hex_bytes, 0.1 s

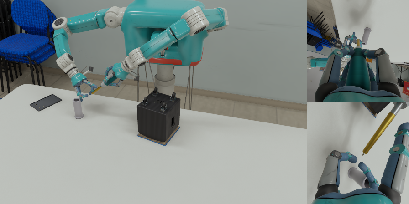R -339 824 1325, 56 72 -42, -61 2 -79, 9, tips 0 -11 111, 96 0 109, 0 11 111, -96 0 109. L -223 713 1287, -71 67 24, 48 70 -53, 26, tips 0 20 122, 20 0 122, 0 -20 122, -21 0 122. Base. Camera 1693, -1 55 84, 100 1 0

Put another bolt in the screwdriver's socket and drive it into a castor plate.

78780679A7F47B391FFFF8007EF8118148007F18008218197EB8007F17FE80077C800800800E8F800800800800800800800800800800800800800800800
